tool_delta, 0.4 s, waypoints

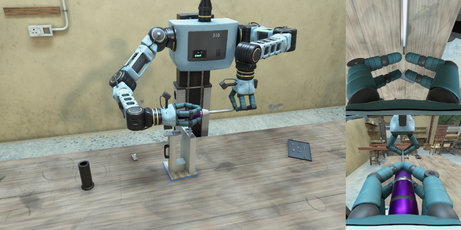R 88 432 846, 98 0 20, 20 0 -98, 0, tips 19 -6 129, 19 6 131, -19 12 130, -19 -13 131. L 254 444 882, 1 100 0, -21 0 98, 4, tips 19 10 108, 19 -10 109, -19 -11 109, -19 11 109. Base. Camera 709, 0 46 89, 100 0 0

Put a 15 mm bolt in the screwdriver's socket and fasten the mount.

R528492490500449499500t499507496i500484492m500485494r500516493 L424513523500500493499t500500500i500500500m500500500r500500500 B500500500
